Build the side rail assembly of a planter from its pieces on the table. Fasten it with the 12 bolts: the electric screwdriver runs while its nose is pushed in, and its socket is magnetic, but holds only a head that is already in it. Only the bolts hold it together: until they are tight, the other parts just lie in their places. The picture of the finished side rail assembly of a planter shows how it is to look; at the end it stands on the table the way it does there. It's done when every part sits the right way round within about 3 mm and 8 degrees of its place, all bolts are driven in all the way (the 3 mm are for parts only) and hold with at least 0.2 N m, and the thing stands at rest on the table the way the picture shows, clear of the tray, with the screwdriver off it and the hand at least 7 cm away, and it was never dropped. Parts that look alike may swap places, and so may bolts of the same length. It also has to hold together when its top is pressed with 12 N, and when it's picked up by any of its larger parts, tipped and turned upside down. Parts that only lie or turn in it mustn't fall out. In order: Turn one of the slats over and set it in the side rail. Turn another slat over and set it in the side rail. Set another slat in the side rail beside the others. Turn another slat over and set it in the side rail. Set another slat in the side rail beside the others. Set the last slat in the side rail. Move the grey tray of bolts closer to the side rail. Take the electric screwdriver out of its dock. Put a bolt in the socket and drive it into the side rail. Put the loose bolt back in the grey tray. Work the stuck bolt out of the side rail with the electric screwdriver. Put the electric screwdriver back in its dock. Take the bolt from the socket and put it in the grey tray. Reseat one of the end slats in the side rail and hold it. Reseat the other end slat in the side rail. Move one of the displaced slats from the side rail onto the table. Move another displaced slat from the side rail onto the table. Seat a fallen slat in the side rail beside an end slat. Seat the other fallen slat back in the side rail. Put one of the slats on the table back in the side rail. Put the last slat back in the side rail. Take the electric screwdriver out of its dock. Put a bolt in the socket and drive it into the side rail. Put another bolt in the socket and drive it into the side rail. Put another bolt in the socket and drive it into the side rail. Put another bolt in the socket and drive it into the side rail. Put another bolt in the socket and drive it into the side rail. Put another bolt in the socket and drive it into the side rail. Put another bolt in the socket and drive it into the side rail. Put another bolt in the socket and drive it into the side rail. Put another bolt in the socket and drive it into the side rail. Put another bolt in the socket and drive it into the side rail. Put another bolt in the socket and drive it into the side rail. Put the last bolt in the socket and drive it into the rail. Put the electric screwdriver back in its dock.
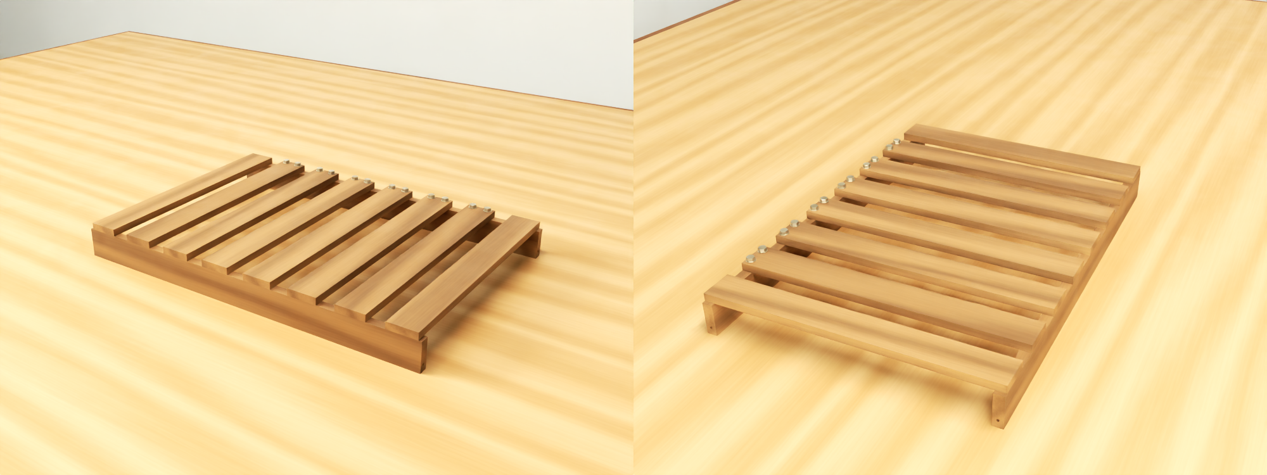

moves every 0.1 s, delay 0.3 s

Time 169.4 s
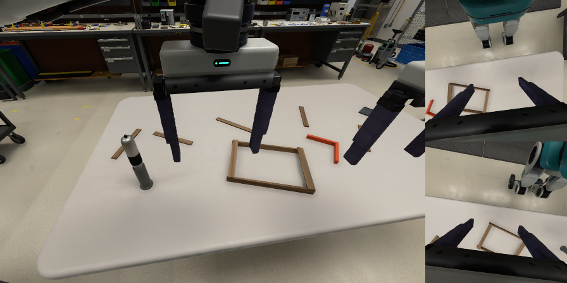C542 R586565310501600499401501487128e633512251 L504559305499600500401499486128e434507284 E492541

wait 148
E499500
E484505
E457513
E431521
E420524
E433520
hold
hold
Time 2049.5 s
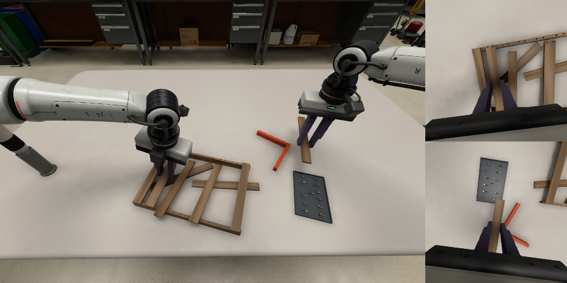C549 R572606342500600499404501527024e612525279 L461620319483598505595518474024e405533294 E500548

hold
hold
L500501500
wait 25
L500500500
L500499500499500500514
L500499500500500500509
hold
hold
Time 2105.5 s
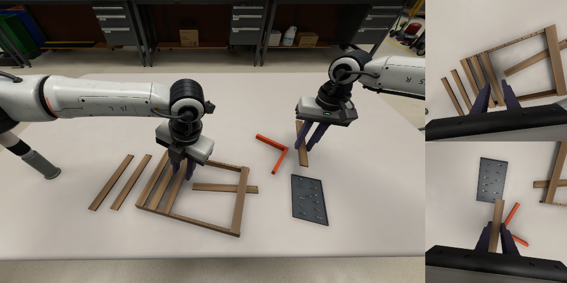C547 R576608339500600499404501528024e615525276 L480610314485599504586515452039e417533296 E500548

L528502498495532496500
L528501498496532496500
L528501498497531496500
L527502497498529496500
L525502497498527496500
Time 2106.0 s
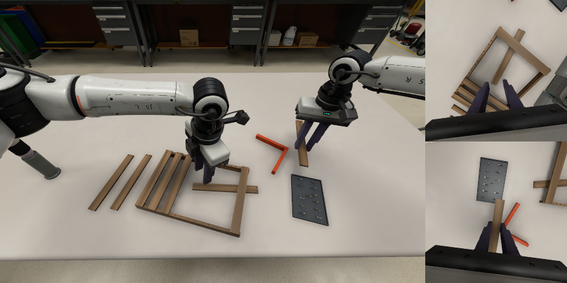C547 R576608339500600499404501528024e615525276 L494611313492600501550505414040e427535299 E500548

L520502498499522496500
L513501499499515497500
L506501500500508499500
L502500500500503499500
hold
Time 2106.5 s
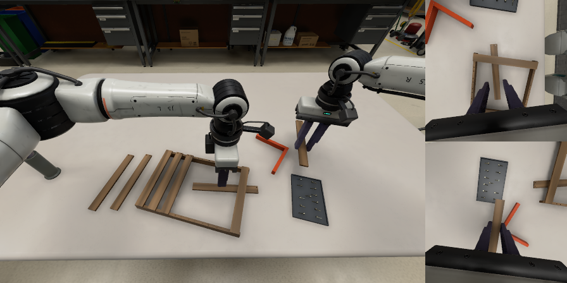C547 R576608339500600499404501528024e615525276 L508612312499600499498499400040e435537300 E500548

L500500500
hold
hold
hold
hold
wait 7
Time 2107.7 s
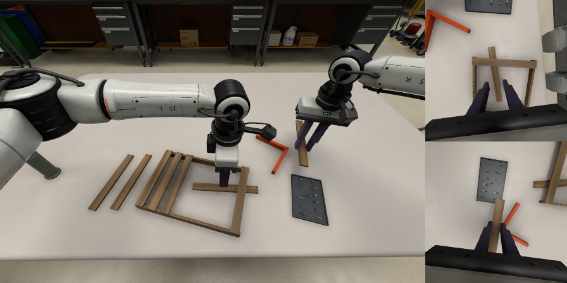C547 R576608339500600499404501528024e615525276 L509612312500600499493499400040e435537300 E500548

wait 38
L500504500
L500509500
L500516500
L500521500
L501523500
L501520500
L500516499
L500513500
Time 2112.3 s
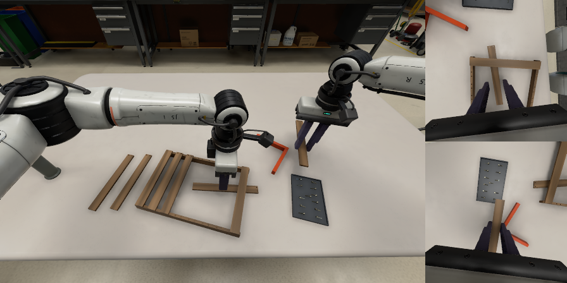C547 R576608339500600499404501528024e615525276 L509617312500600498493498400040e436541299 E500548

L500511500
L499508501
L499506501
L499504500
L500502500
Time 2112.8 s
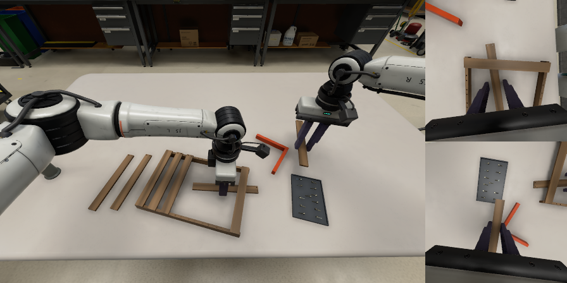C547 R576608339500600499404501528024e615525276 L509627312500600498493498400040e437545299 E500548

hold
L500500500500500501460
hold
hold
hold
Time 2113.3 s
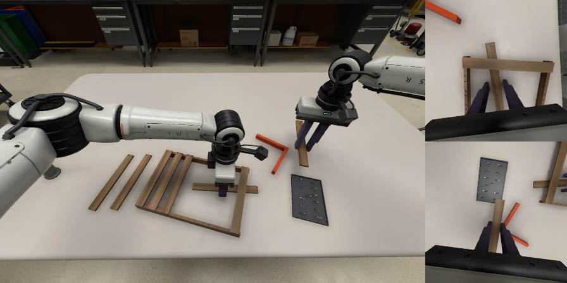C547 R576608339500600499404501528024e615525276 L509629312500600499493499400040e437546299 E500548

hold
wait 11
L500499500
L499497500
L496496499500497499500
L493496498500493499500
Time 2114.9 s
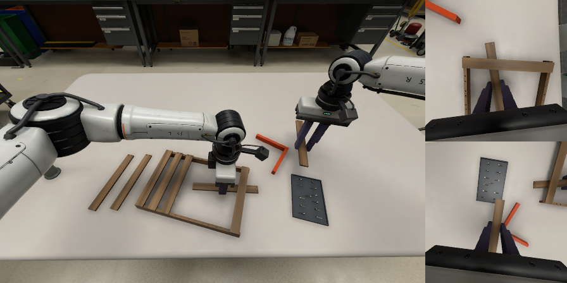C547 R576608339500600499404501528024e615525276 L509629312499600499493499400024e437546299 E500548

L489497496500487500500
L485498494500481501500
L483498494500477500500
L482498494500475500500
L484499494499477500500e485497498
